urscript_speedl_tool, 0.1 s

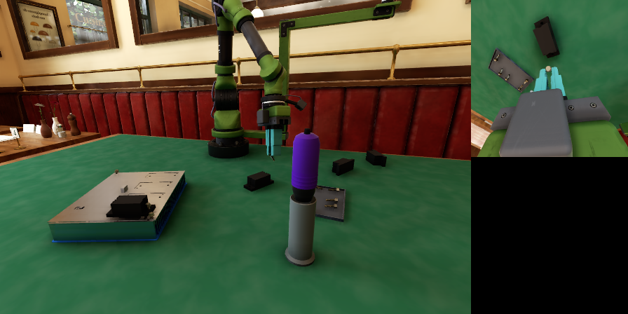R 103 195 634, -1 97 -24, -44 21 87, 11. Camera 283, -1 31 95, 100 4 0

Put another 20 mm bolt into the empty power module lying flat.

speedl(in_tool([0.012, 0.000, 0.005, -0.23, 1.03, -0.54]), a=5)
rq_move(255)
